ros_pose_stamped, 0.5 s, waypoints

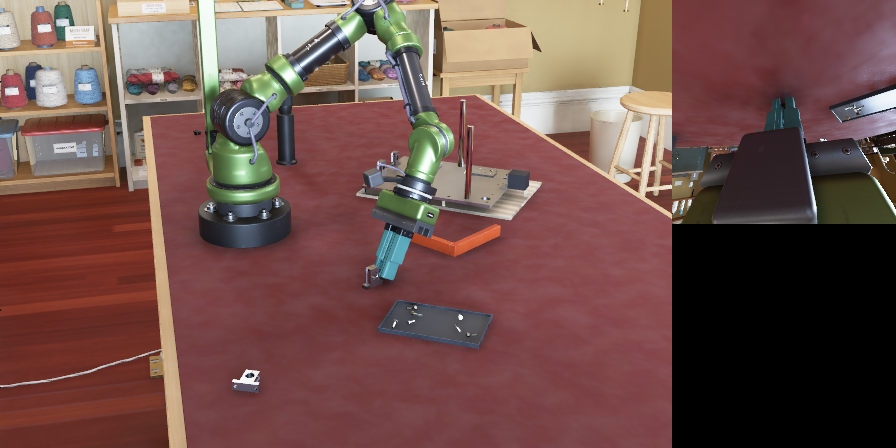R 192 -269 18, -42 -24 -88, 51 -86 0, 6. Camera -162 -1522 617, 20 91 -37, 98 -22 -1
pose: {position: {x: 0.1920, y: -0.2687, z: 0.0180}, orientation: {x: 0.935, y: 0.254, z: -0.240, w: 0.064}}
gripper: {position: 0.0060}

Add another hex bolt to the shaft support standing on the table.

pose: {position: {x: 0.1920, y: -0.2688, z: 0.0187}, orientation: {x: 0.935, y: 0.254, z: -0.240, w: 0.064}}
gripper: {position: 0.0120}
